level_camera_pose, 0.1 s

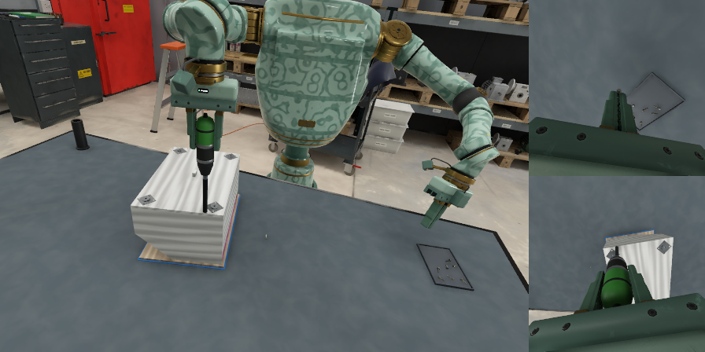R -90 244 521, 0 100 0, -100 0 -2, 34. L 484 462 612, -29 94 -17, 91 32 25, 2. Base. Camera 574, 5 51 86, 100 -10 0
R477561380500600500400500498034 L621615403471594483591532525002 B500500500

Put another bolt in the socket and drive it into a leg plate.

R477562380500600500400500498025 L611612403462591486584541537000
